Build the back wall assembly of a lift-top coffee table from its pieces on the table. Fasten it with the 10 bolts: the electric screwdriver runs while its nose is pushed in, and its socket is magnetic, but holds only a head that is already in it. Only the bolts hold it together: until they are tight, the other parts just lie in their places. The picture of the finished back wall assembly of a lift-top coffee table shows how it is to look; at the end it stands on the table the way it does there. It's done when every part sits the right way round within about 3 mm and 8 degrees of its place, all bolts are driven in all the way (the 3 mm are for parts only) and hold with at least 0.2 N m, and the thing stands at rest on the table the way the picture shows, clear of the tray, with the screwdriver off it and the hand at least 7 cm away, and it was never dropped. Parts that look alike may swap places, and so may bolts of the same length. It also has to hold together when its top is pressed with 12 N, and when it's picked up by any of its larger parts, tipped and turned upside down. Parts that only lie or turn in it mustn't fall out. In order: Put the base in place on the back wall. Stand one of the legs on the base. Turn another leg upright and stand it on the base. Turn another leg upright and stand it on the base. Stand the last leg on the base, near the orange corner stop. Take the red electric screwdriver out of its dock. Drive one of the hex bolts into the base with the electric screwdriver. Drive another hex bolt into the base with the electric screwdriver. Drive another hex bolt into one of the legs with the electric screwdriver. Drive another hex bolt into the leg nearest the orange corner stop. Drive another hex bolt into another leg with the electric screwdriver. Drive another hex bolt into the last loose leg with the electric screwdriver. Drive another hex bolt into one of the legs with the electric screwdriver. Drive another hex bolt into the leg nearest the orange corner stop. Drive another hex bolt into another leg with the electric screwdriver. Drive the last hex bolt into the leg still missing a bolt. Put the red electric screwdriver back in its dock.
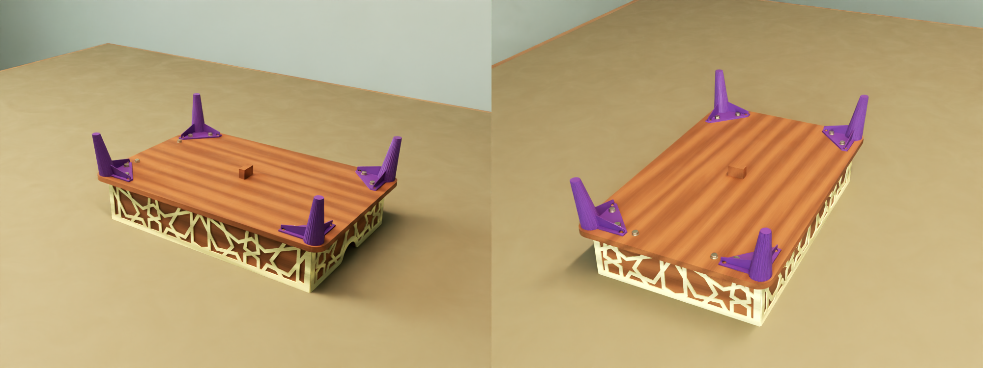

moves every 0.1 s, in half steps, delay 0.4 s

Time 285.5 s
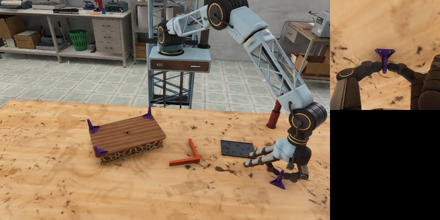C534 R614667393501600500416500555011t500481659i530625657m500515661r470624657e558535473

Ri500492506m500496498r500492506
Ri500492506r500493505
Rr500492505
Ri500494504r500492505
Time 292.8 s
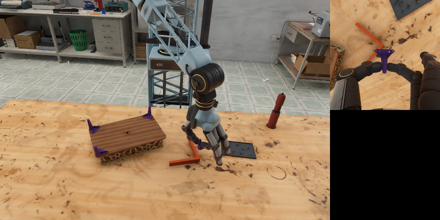C534 R534642409502600501578499437009t500481658i530601674m500514660r470599674e470512484

R474498518498462501500
R476498519497460499500
R474500520499462498500e459508517
R475500522500462500500
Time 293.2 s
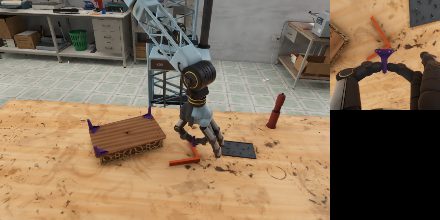C534 R529641413503600501592497461009t500482658i530601674m500514660r470599674e463513487

R474500520500462500500
R477498521498462501500
R475500522497462499500e466508520
R477500521497462499500
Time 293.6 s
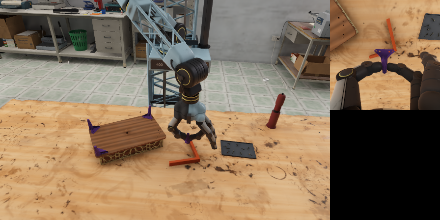C534 R524641417503600500599497488009t500481658i530601674m500514660r470599674e456513491

R479500520500460500500
R479498520498460501500
R480500522498462501500e466510518
R478502523498462501500
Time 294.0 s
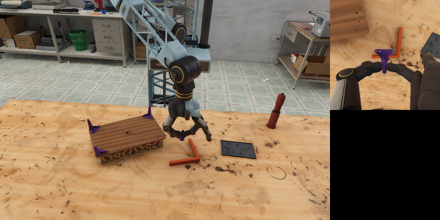C534 R519641421504600499599496516009t500482658i530601674m500514660r470599674e449514494

R478502523500462500500
R478504523500462500500
R478502523498462501500
R481502524498462501500
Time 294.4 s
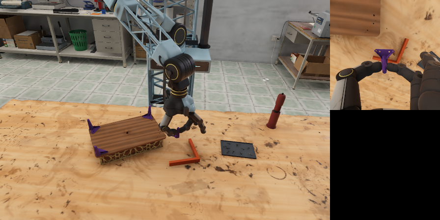C534 R515641425503600499590497543009t500482658i530601674m500514660r470599674e443516498

R481502524498462501500e468514521
R481504524500462500500
R481506524500460500500
R483508523498462501500
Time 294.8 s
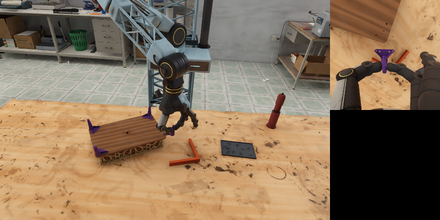C534 R510642430503600499575498566009t500481658i530601674m500514660r470599674e437517502

R484508522498466501500
R485510519498472501500
R486512516500478500500
R488516511500488500500
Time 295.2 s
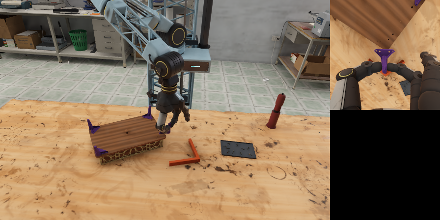C534 R506643435503600499554499584009t500482658i530601674m500514660r470599674e431520506

R489514506
hold
hold
hold
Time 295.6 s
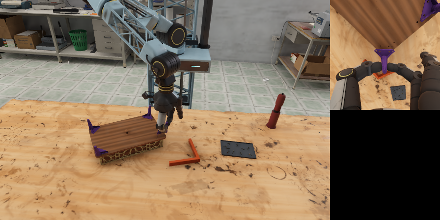C534 R503645439503600499537500593009t500482658i530601674m500514660r470599674e427522509

R500500500
hold
hold
hold
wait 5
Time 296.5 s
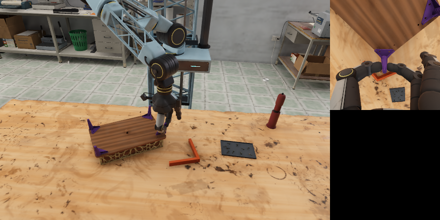C534 R502646439503600499537500593009t500482658i530601674m500514660r470599674e426522510

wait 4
R500502500
R499506498
R499512498503502501500e497514490
R502518499
R502518499503502501500
R500514500503502501500
R500508500
R500506500
